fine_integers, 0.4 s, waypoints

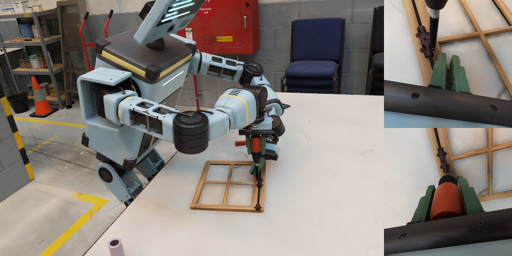R 478 -42 140, 0 0 -100, -98 -21 0, 38. L 458 -6 26, -20 -80 -56, -97 25 -1, 8. Base. Camera 775 -1096 755, -41 81 -42, 91 41 -11
47818,-4177,13972,-24414,19748,46,3785,45814,-594,2589,13830,-17993,7430,824,0,0,0

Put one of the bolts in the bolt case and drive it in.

47860,-4112,13648,-24416,19746,52,0,45685,-497,1911,13929,-18041,7274,911,-21,-3,0
